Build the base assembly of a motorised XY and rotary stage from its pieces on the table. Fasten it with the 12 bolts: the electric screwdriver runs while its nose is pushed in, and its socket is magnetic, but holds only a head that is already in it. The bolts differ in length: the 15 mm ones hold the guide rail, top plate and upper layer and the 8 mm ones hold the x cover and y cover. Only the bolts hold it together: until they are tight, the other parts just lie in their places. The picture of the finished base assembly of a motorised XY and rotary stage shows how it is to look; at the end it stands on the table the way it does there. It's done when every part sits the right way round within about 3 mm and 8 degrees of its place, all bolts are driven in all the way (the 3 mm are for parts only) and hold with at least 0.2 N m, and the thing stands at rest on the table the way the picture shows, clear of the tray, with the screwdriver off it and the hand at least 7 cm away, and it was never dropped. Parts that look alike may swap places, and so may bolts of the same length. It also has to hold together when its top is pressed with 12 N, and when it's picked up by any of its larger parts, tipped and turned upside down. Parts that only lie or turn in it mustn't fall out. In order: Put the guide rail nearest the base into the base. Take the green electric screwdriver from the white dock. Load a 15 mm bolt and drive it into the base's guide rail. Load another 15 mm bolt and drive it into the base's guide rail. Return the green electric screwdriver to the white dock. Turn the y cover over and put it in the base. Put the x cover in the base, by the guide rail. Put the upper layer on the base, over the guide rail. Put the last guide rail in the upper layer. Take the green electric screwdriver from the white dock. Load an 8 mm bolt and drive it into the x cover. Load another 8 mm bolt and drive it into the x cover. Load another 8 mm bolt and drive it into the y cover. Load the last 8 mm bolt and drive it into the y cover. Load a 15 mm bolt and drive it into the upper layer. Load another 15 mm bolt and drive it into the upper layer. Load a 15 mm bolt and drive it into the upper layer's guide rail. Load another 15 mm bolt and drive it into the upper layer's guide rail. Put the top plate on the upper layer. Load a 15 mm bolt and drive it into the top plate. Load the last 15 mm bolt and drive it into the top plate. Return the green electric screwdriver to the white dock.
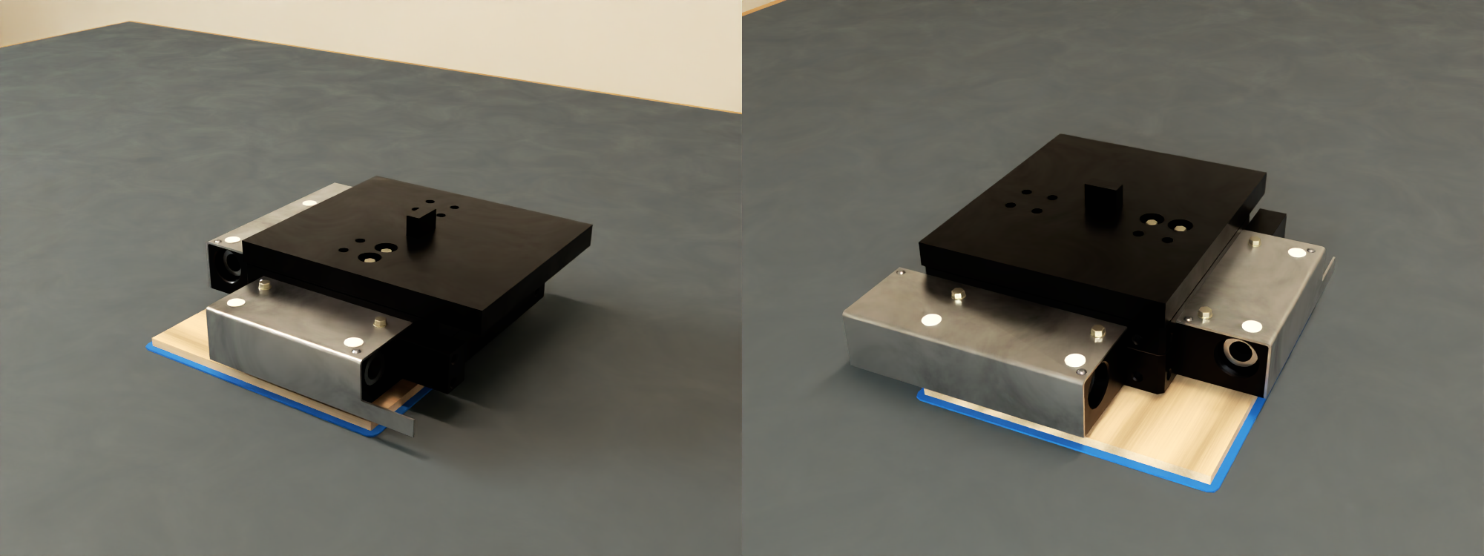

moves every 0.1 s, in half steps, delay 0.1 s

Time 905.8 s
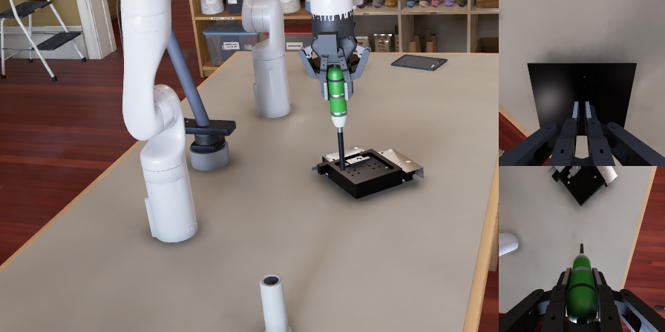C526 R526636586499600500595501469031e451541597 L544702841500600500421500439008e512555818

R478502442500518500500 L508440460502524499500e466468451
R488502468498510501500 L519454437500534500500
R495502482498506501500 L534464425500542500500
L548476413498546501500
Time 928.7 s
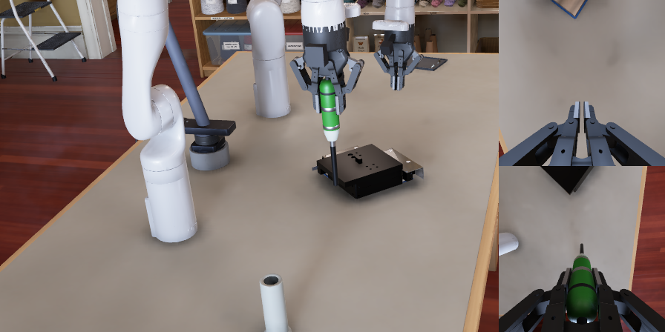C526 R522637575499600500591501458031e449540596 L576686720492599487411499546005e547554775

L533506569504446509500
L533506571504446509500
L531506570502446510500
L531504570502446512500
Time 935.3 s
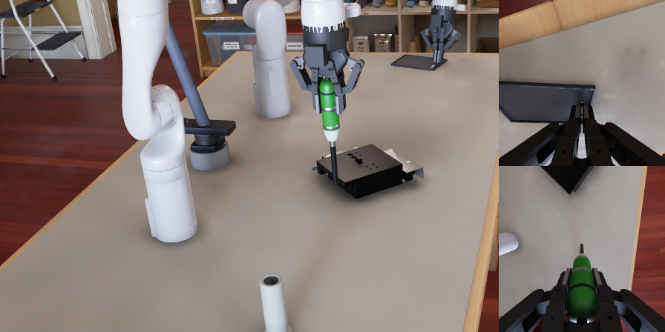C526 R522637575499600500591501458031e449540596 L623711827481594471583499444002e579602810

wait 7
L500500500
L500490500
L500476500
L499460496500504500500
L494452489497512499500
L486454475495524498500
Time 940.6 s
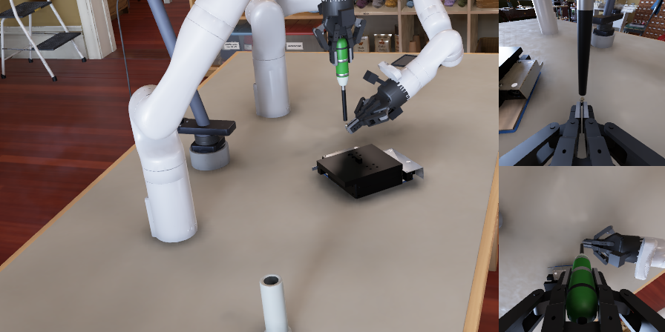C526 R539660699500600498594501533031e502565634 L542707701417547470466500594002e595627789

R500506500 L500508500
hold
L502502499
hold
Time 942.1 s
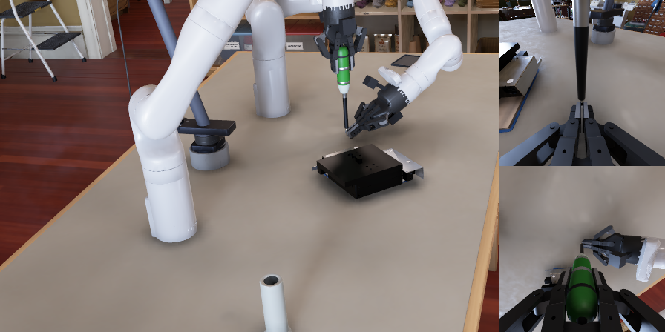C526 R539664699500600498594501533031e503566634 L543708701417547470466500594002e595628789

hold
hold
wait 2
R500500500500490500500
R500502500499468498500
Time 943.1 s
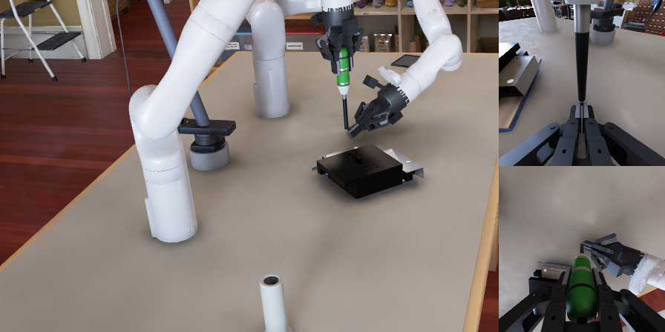C526 R539664699501600498577501563031e505567632 L543708701417547470466500594002e595628789

R500498500500444500500
R502500499500446500500 L500500500
R500500500500462500500
R500498500499496498500
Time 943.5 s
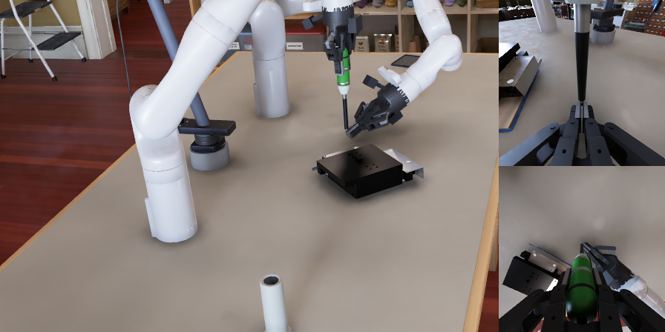C526 R539664699501600498547501588031e507569630 L543708701417547470466500594002e595628789

R500498500499516498500
R500498500500514500500
hold
hold
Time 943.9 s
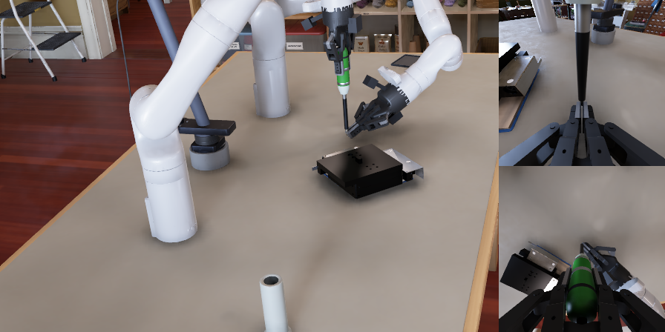C526 R539664699502600498552501586031e507568630 L543708701417547470466500594002e595628789

hold
R501500502499500498500
R501500502499498498500
R500498500499480498500
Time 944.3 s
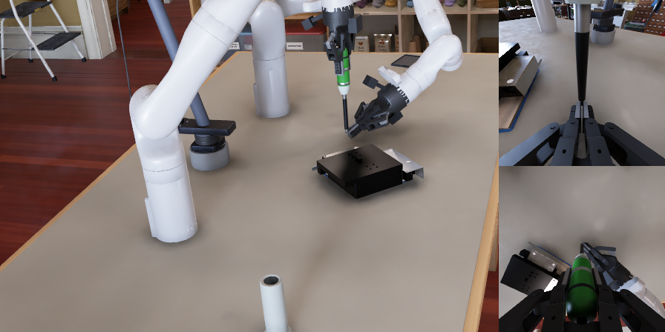C526 R539664699502600498552501585031e507568630 L543708701417547470466500594002e595628789

R500498500500458500500
R500498500500448500500
R501500502500446500500
R501498502500444500500
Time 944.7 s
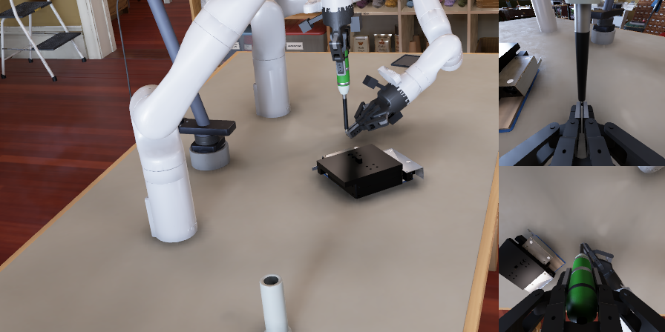C526 R539664700502600499520501598031e509570629 L543708701417547470466500594002e595628789

R500500500500444500500
R500498500500446500500e518516487
R498498501500450500500
R498498501500478500500
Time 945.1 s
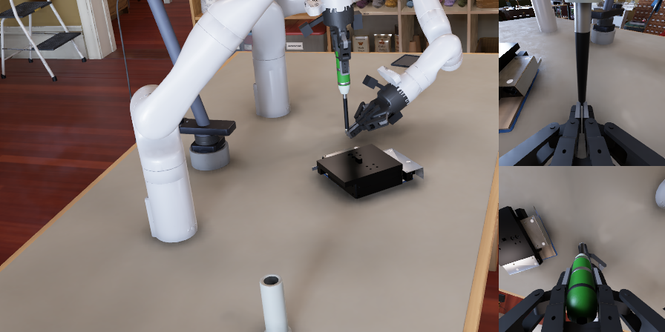C526 R539664700502600500481500598031e512573626 L543708701417547470466500594002e595628789

R502500499500510500500
R500500500500518500500
hold
hold
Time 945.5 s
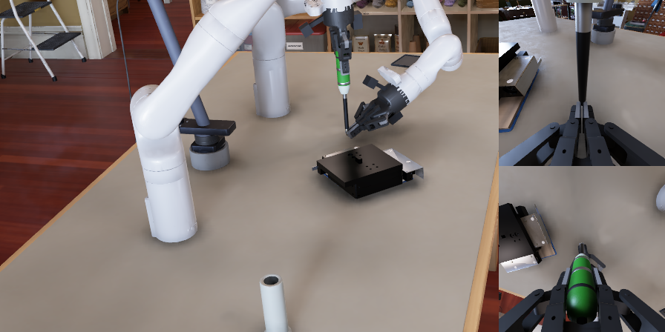C526 R539664700502600500487501599031e512572626 L543708701417547470466500594002e595628789

hold
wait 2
R500498500500510500500
R499498498500532500500
R499498498500548500500
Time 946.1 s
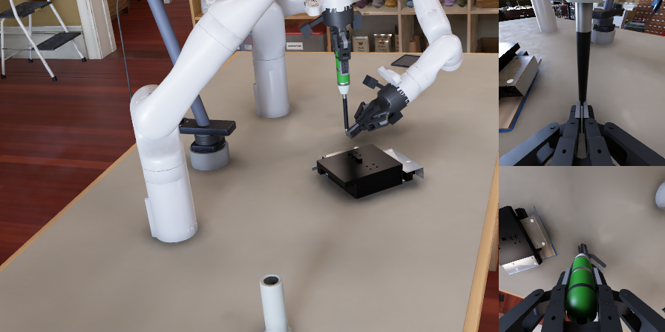C526 R539664700502600500492501600031e512572626 L543708701417547470466500594002e595628789

R499498498500554500500
R499498498500554500500
R500498500500554500500
R500498500500554500500
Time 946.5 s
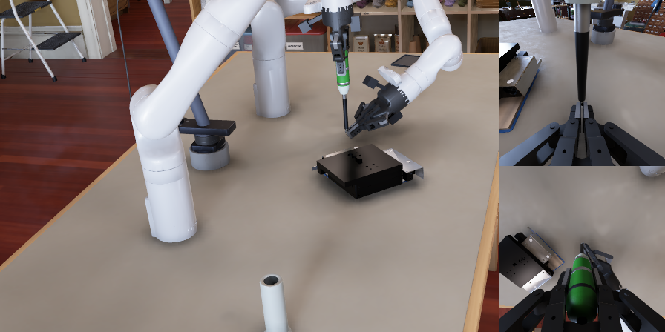C526 R539664699502600499535501594031e508569629 L543708701417547470466500594002e595628789

R500498500500554500500
R500498500499538498500
R502498499500506500500
R502498499500484500500
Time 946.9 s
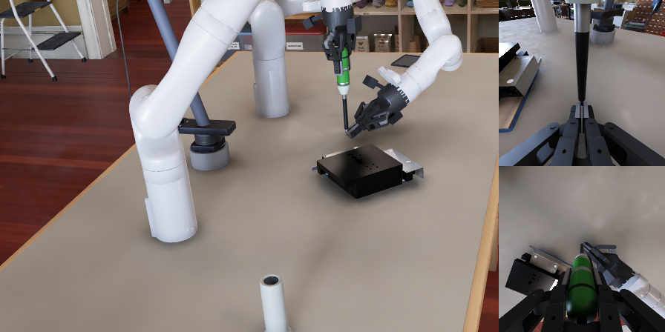C526 R539664699502600498557501582031e506568631 L543708701417547470466500594002e595628789

hold
hold
hold
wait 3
R498498501500518500500
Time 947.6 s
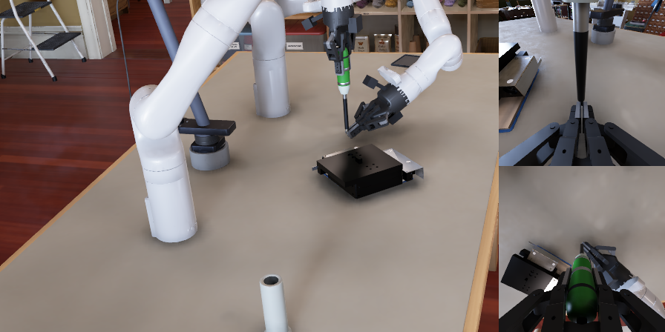C526 R539664699502600498552501585031e507568630 L543708701417547470466500594002e595628789

R496498500500540500500
R496498501500552500500
R498498501500554500500
R500498500500554500500
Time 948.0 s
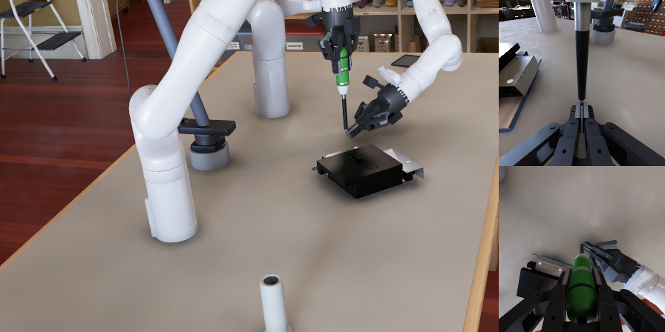C526 R539664700501600498577501564031e504567632 L543708701417547470466500594002e595628789

R499498498500554500500
R497500499500554500500
R500498500499552498500
R500498500500526500500
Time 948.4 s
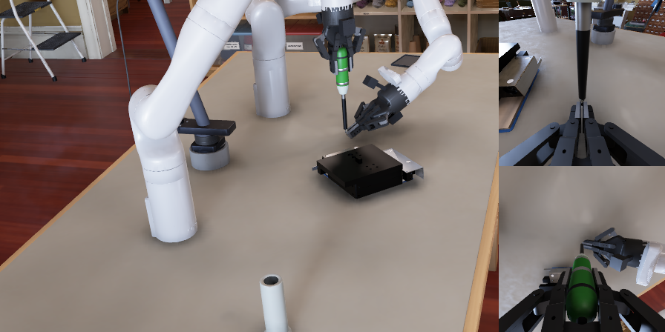C526 R539664699500600497596501529031e502565634 L543708701417547470466500594002e595628789

R500498500500492500500
R500500500500482500500
hold
hold
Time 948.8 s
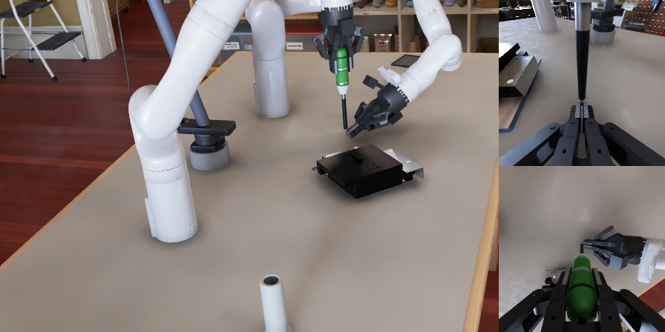C526 R539664699500600497594501534031e502565634 L543708701417547470466500594002e595628789

hold
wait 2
R500498500500508500500
R500500500500530500500
R500500500500548500500
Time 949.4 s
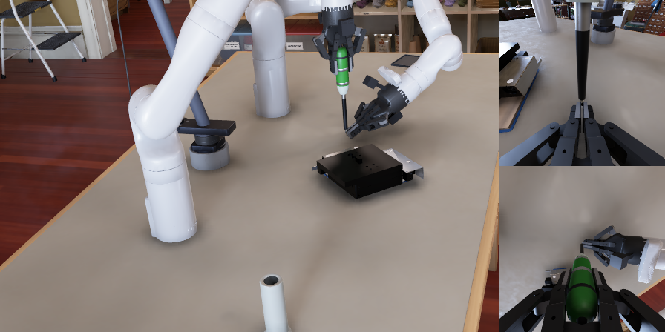C526 R539664699500600497595501532031e502565634 L543708701417547470466500594002e595628789

R500500500500554500500
R499500498500554500500
R498498501500554500500e493496505
R498498501500554500500
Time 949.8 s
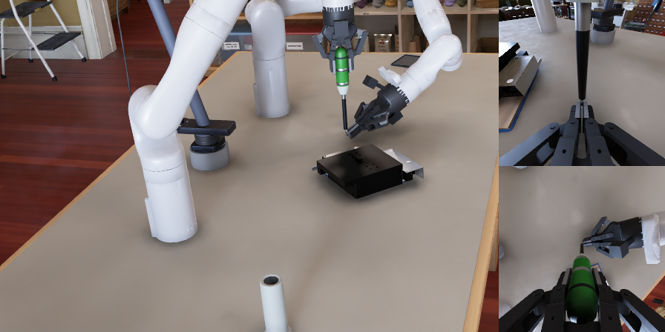C526 R539664699499600498600501496031e500564636 L543708701417547470466500594002e595628789

R498498501500556500500
R499498498500542500500
R500500500499508498500
R500500500499484498500
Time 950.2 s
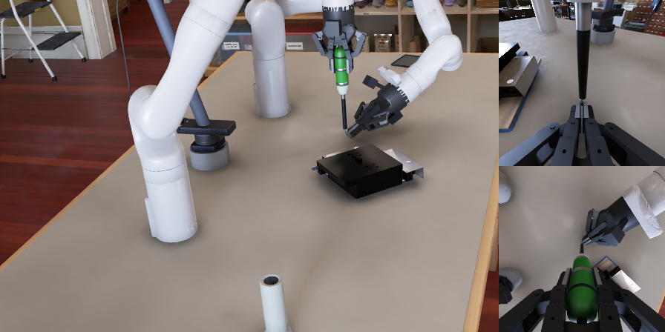C526 R538664699498600498591501459031e498563637 L543708701417547470466500594002e595628789

R500500500500484500500
hold
hold
hold
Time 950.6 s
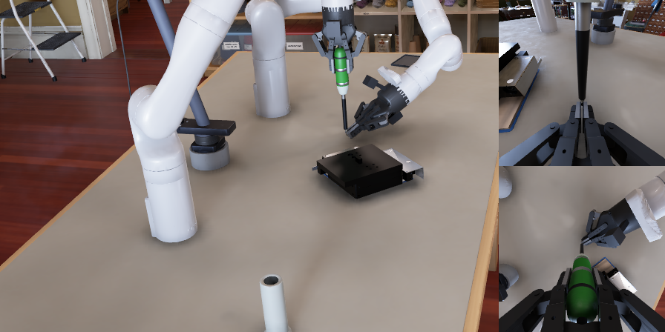C526 R538664699499600498594500467031e498563637 L543708701417547470466500594002e595628789

hold
R500500500500502500500
R503500501500520500500
R503500501500542500500
R503500501500554500500
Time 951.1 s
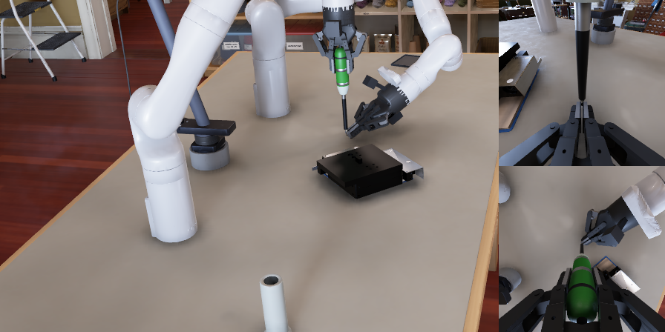C526 R539664699499600498591501458031e498563637 L543708701417547470466500594002e595628789

R500500500500554500500
R500500500500554500500
R500500500500556500500
R498500501498556501500
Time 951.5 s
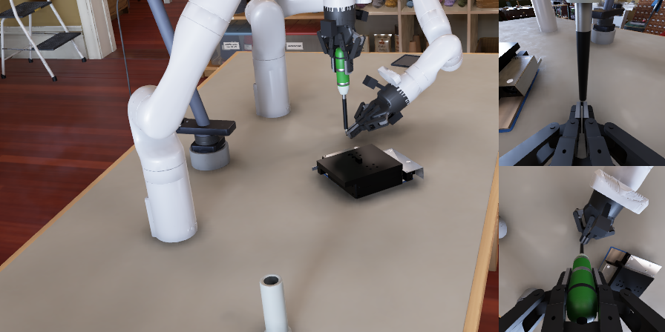C526 R539664700498600499563501423031e496562640 L543708701417547470466500594002e595628789

R500500500498550501500
R500500500500522500500
R502500499500490500500
R499500498499482498500
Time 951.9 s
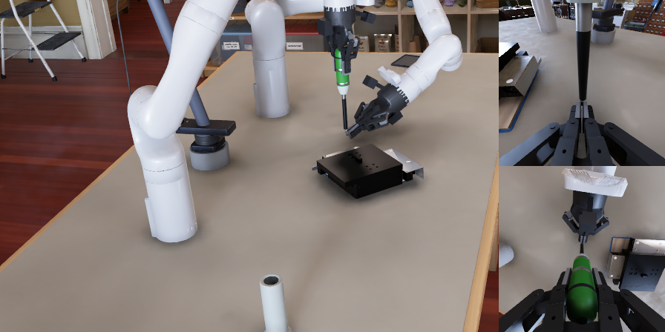C526 R539664700497600499549501413031e495562641 L543708701417547470466500594002e595628789

hold
R500500500500498500500
hold
hold
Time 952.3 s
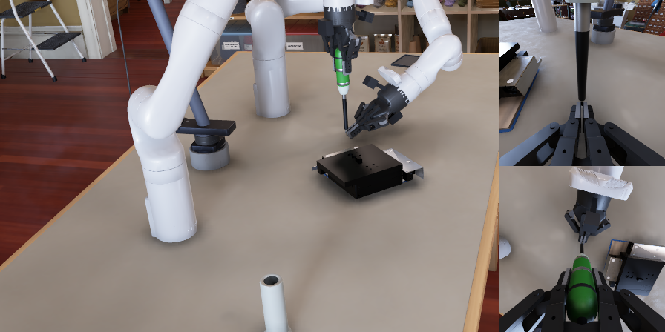C526 R539664700498600499553500415031e495562641 L543708701417547470466500594002e595628789

hold
R500498500500492500500
R500498500500472500500
R500498500500454500500
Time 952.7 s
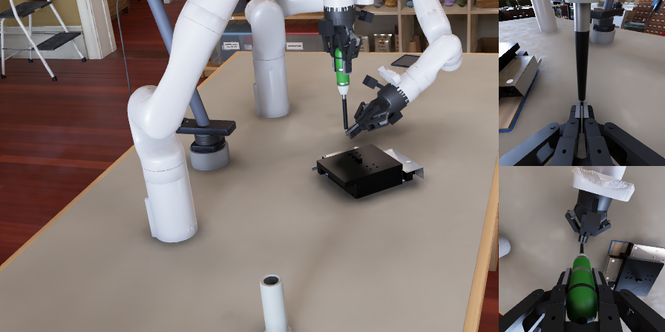C526 R539664700498600499560500420031e495562640 L543708701417547470466500594002e595628789

R500500500500446500500
R500500500500444500500
R502500499500444500500
R500498500500444500500
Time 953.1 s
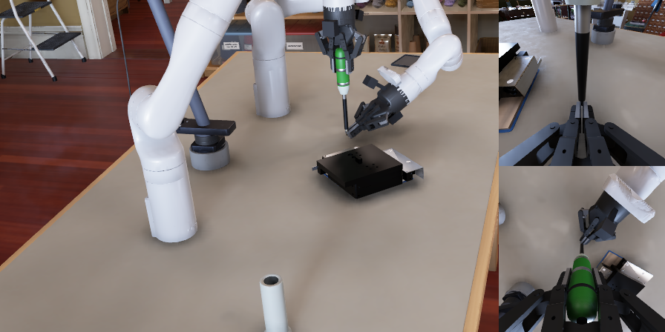C526 R539664700499600498586500450031e497563639 L543708700417547470466500594002e595628789

R500498500501446502500
R500498500500460500500
R500498500500492500500
R500498500500516500500
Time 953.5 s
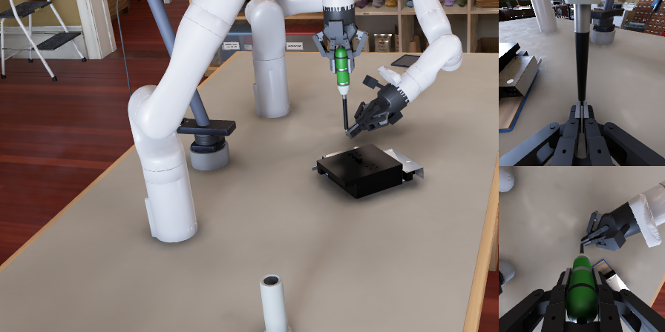C526 R539664700499600498597500475031e499564637 L543708701417547470466500594002e595628789

R500498500
hold
hold
hold
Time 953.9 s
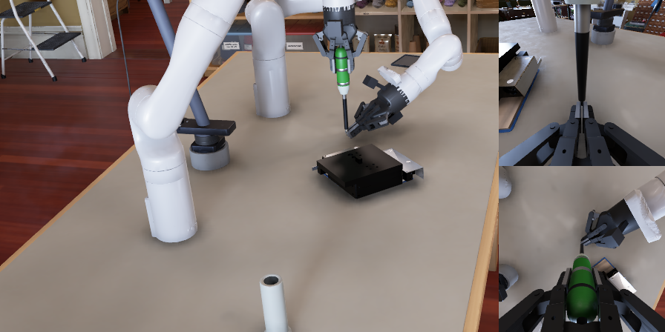C526 R539664700499600498594500467031e498563638 L543708701417547470466500594002e595628789

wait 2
R500498500500482500500
R497500499500460500500
R497500499500448500500
R499500498500446500500
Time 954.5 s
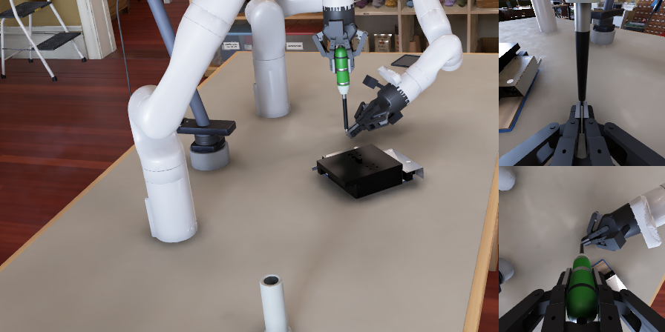C526 R539664699500600498599500485031e499564636 L543708701417547470466500594002e595628789

R502498499499446503500
R502500499499446503500
R500500500499446503500e519512488
R500500500500448500500
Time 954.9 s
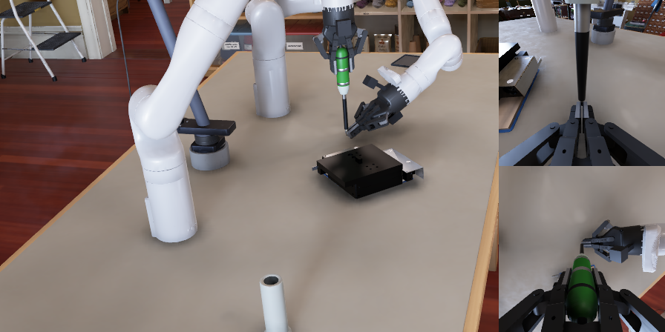C526 R539664699500600498597500524031e502565634 L543708700417547470466500594002e595628789

R501500502500474500500
R500498500499508503500
R500498500499518503500
hold
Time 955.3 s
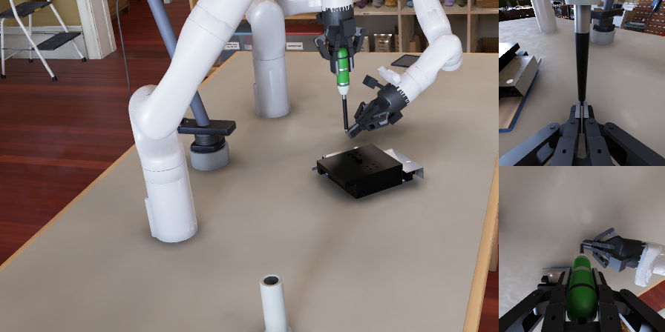C526 R539664699500600497594501535031e503566634 L543708701417547470466500594002e595628789

hold
R500500500500500500500
hold
R500498500
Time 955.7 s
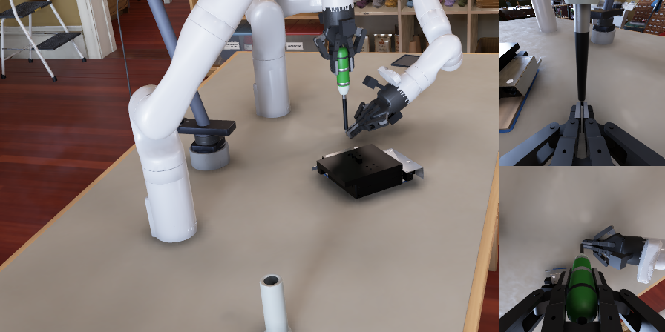C526 R539665699500600497594501534031e503566634 L543708701417547470466500594002e595628789

hold
R498496501500490500500
R498496501500470500500
R498496501500452500500
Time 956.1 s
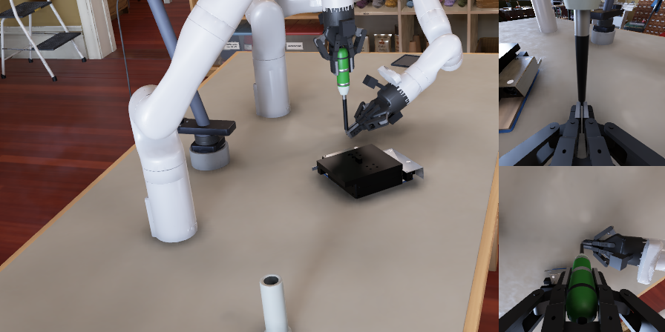C526 R539665699501600498593500536031e503566634 L543708701417547470466500594002e595628789

R500496500499446503500
R500498500499444503500 L500502500500500500500
R501498502501444502500
R500498500501446502500
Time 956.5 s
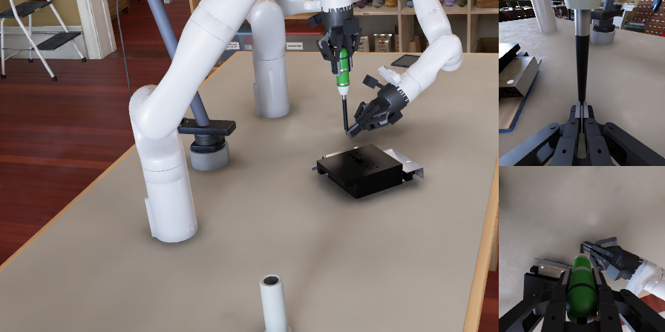C526 R539665699501600498574501567031e505567632 L543708701417547470466500594002e595628789

R500498500500446500500
R498496501500462500500
R499496503500494500500
R500496500501516502500
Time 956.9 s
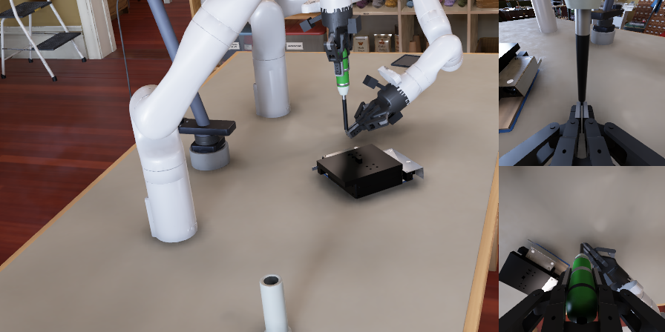C526 R539665700502600498545501589031e507568630 L543708701417547470466500594002e595628789

R500496500501514502500
hold
hold
hold
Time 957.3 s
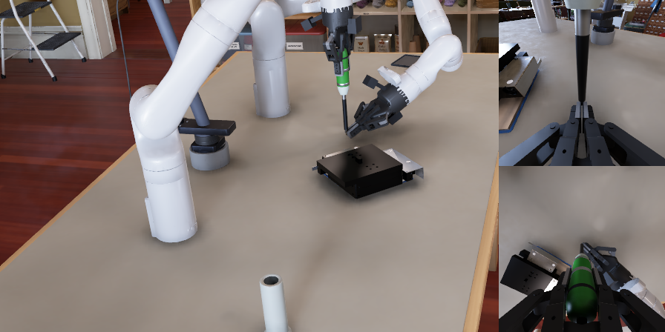C526 R539665699502600498552501585031e507568630 L542708701417547470466500594002e595628789

hold
R498498501500504500500
R498498501500522500500
R500498500500542500500
R500498500501554502500
R500498500500556500500
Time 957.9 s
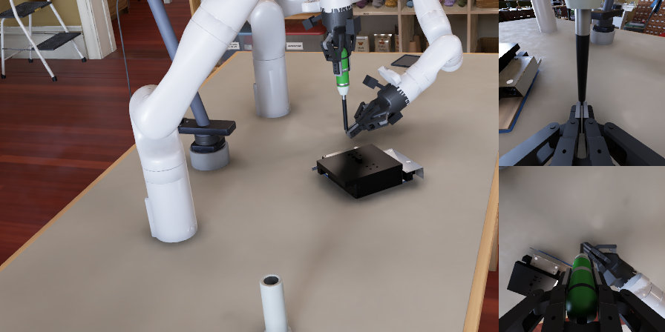C526 R539665700502600498564501577031e505567631 L543708701417547470466500594002e595628789

R500498500500556500500
R500498500500554500500
R499498498500554500500
R498498501500548500500e493496505
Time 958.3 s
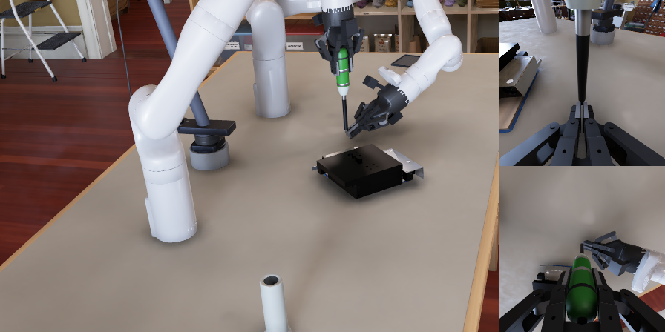C526 R539665700500600497589501545031e503566634 L543708701417547470466500594002e595628789

R498498501500520500500
R500498500500490500500
R500498500501482502500
hold
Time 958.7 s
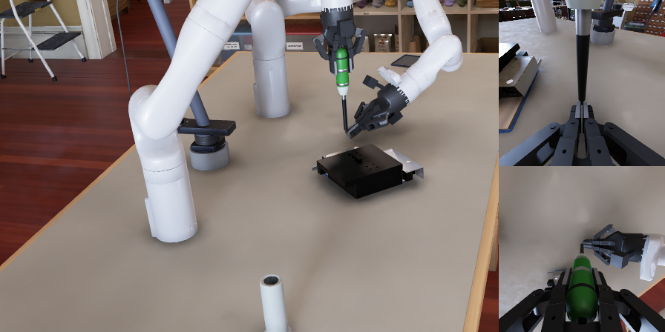C526 R539665700501600497595500530031e502566635 L543708701417547470466500594002e595628789

hold
hold
hold
hold
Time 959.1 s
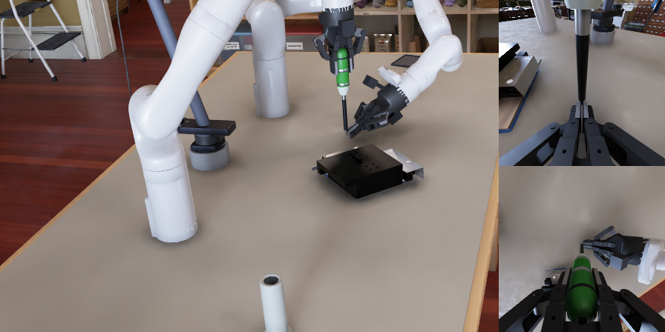C526 R539665700500600497594501533031e503566634 L542708701417547470466500594002e595628789

hold
R500496500
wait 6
L500502500500500500514
L500502500500500500504
hold
hold
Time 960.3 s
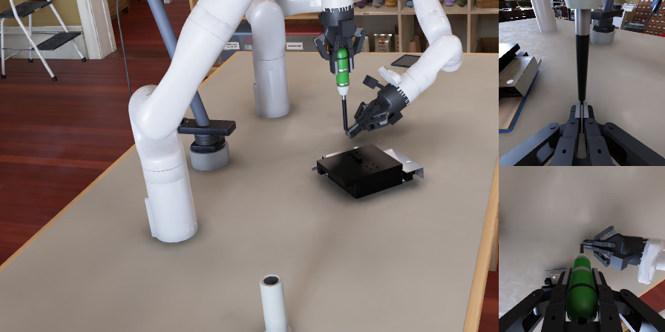C526 R539665700500600497594501534031e503566634 L543709701417547470466500594021e595629789

hold
R500500500
hold
R500498500499500498500
